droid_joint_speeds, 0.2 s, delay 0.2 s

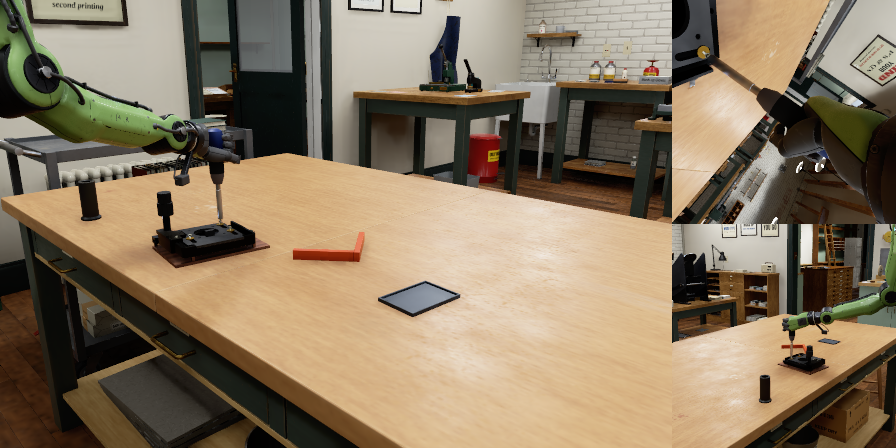R joints 1 11 73 4 -81, 575 -302 192, 76 -64 -14, 61 77 -17, 0, tips 36 61 104, 20 35 72, 6 33 72, -9 29 68. Torso joints 908. Base. Camera -475 -916 389, 89 34 -29, 36 -93 -1

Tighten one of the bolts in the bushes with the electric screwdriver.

[0.02, -0.01, -0.06, 0.07, 0.01, 1.00, 0.000, 0.000, 0.000, 0.001, 0.002, -0.006, 0.000, 0.000, 0.000, 0.000, 0.000, 0.000, 0.000, 0.000, 0.000, 0.00]
